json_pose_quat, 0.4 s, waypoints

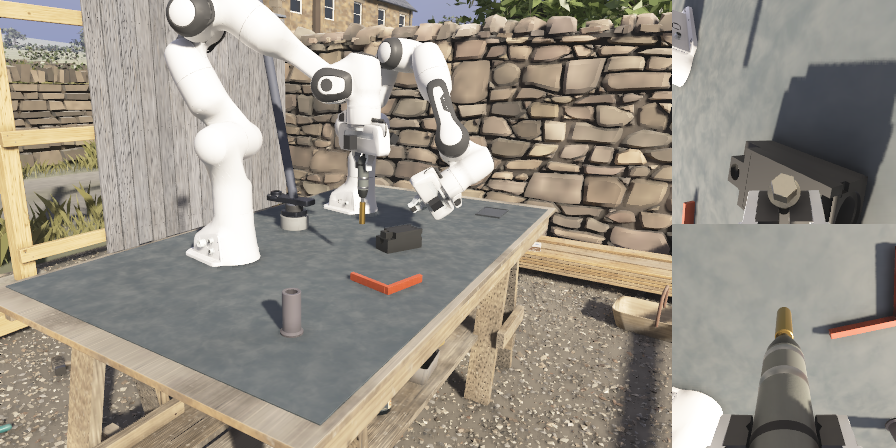R 385 -197 282, 2 0 -100, 89 -46 1, 31. L 415 82 117, -69 -43 -58, 15 70 -70, 5. Camera 1057 -1378 490, -52 81 -27, 84 54 2
{"right": {"position": [0.385, -0.197, 0.282], "rotation": [0.003, 0.855, 0.518, 0.009], "gripper": 0.031}, "left": {"position": [0.415, 0.082, 0.117], "rotation": [0.321, -0.210, -0.864, 0.326], "gripper": 0.005}}

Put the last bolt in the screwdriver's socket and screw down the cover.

{"right": {"position": [0.374, -0.174, 0.318], "rotation": [-0.003, 0.855, 0.518, 0.010], "gripper": 0.000}, "left": {"position": [0.399, -0.016, 0.124], "rotation": [0.473, 0.022, -0.835, 0.280], "gripper": 0.000}}
